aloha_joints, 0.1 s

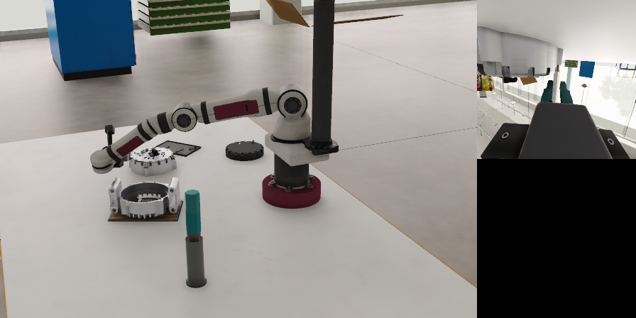R joints 23 92 32 -113 110 -90, 385 -419 832, -49 -85 -18, 87 -50 1, 13. Camera 748 1583 1561, -32 -87 -36, -93 36 -2
[0.396, 1.613, 0.556, -1.977, 1.914, -1.574, 0.16]

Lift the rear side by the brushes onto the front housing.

[0.396, 1.568, 0.610, -1.975, 1.913, -1.565, 0.16]
